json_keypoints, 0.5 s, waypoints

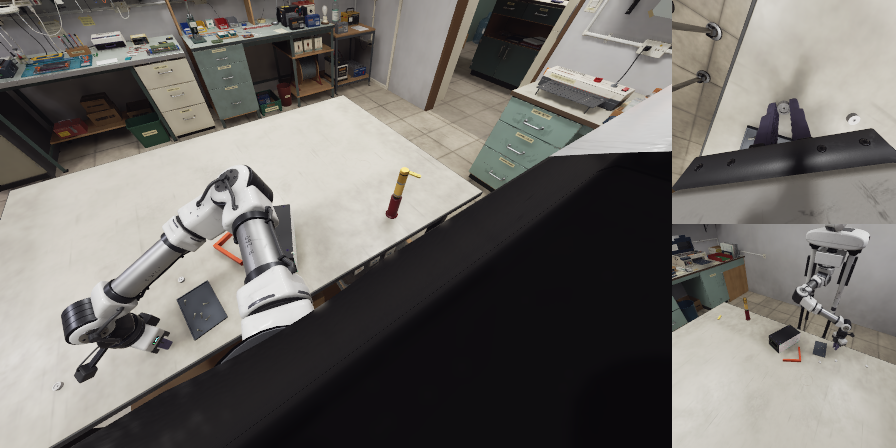R 577 283 25, 1 1 -100, 71 70 1, 17. Base. Head -32 52. Camera 233 -40 693, 52 -33 -79, -53 -85 0
{"arm": {"points": [576.0, 282.2, 145.4, 563.7, 270.2, 25.3, 589.9, 296.1, 25.6]}, "base": [0.0, 0.0, 0.000], "head": [-0.564, 0.915]}

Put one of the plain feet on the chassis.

{"arm": {"points": [600.6, 188.5, 227.2, 587.3, 181.6, 107.2, 613.6, 196.1, 107.2]}}
